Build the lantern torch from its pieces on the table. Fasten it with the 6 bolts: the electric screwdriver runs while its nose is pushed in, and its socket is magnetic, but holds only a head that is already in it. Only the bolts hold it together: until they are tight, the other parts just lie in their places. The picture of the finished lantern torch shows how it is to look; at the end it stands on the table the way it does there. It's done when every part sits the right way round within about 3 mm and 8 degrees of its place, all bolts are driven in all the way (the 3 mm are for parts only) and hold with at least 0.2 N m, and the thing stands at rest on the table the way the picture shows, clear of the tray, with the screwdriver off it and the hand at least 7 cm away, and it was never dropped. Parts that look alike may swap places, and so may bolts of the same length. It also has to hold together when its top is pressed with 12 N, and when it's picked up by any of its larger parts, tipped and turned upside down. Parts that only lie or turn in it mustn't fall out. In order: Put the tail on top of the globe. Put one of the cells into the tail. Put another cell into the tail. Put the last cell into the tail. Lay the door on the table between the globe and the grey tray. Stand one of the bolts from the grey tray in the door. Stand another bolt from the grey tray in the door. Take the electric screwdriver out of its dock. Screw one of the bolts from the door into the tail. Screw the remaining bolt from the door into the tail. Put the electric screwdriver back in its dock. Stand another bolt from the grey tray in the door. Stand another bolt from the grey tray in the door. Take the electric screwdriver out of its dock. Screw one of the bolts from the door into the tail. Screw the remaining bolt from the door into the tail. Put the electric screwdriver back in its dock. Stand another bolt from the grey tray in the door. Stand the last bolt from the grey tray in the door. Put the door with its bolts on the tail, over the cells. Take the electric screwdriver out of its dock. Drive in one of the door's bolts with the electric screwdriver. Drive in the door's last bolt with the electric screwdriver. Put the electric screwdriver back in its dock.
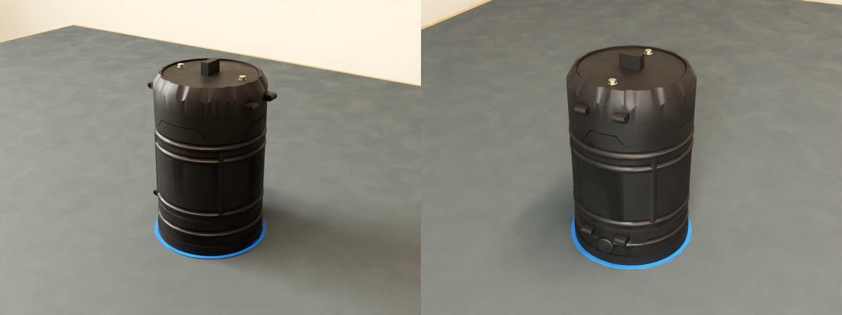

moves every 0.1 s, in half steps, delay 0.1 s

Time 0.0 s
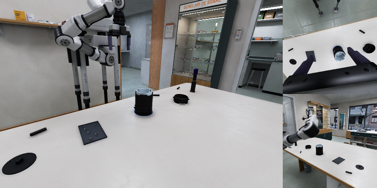C520 R469506456500600500576500565110e390490455

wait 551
R500496500
R500484500e500484500
R500468500e500466500
R500454500e500452500
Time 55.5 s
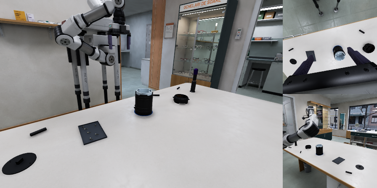C520 R469503456500600500576500565110e390487455

R500444500e500444500
R500436500e500436500
R500434500e499432498
R500436500e497432497
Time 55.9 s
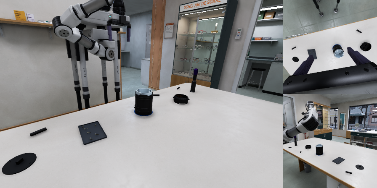C520 R469492456500600500576500565110e390478456

R500442500e496438493
R500454500e495448491
R500468500e497462490
R500484500
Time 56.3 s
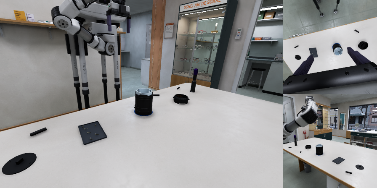C520 R469481456500600500576500565110e390467457

hold
hold
hold
hold
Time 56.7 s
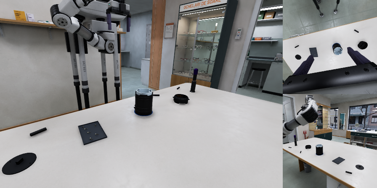C520 R469480456500600500576500565110e390465456

hold
R500500500
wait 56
R501500502
R514512504500496500500e502488506
R533526508500492500500e509476508
R557544512500488500500e527480495
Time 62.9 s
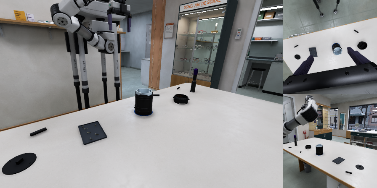C520 R471481457500600500575500566110e390464456

R575558515500484500500
R586568518500482500500
R590572523500480500500
R590570523500480497500e581528457
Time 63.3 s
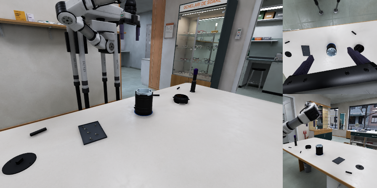C520 R486493460500600500567500574110e399462453

R589570519500480497500
R590572516499480498500
R591572517500480500500
R592570519500480500500
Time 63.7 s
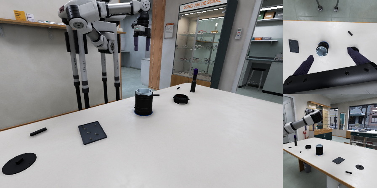C520 R507510465500600500554500584110e421468444

R592572519500482497500
R592572519500482497500
R593572520499480498500
R593572520499480498500
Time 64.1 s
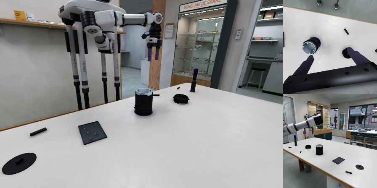C520 R523522468500600501544500590110e435473441

R592572519499480498500
R590572516502480499500
R592574516502480499500
R592576516499480498500
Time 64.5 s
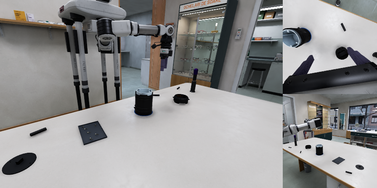C520 R541537472500600501531499595110e454481442

R594576517499480498500
R592576516499480498500
R592578516500482497500
R585582517500480497500
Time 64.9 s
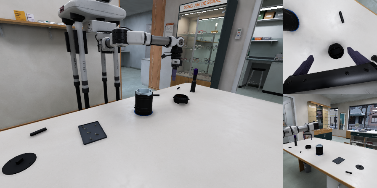C520 R563555476500600500515500599110e477492449

R577586516499480498500
R559590510499484498500
R541592505499488498500
R521580500
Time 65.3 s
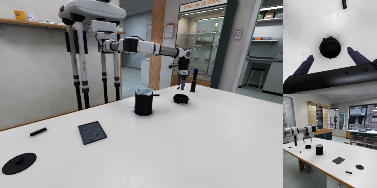C520 R574570478500600500505500600110e487500455

R510562499
R503536500
hold
hold
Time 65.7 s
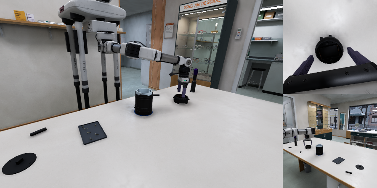C520 R576581478500600500503500600110e490507457

hold
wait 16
R502506499
R503516495
R505528493
